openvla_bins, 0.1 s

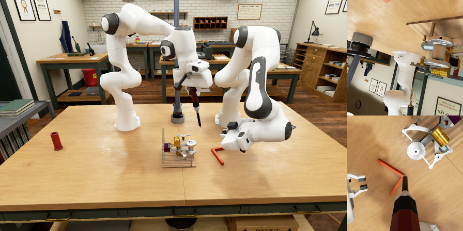R 94 -107 924, 21 88 43, -71 -17 68, 29. L 242 86 952, -68 11 73, -57 55 -61, 14. Camera 674, -1 -90 -43

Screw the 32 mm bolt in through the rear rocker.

120 125 135 127 124 136 0 136 127 124 118 132 119 43
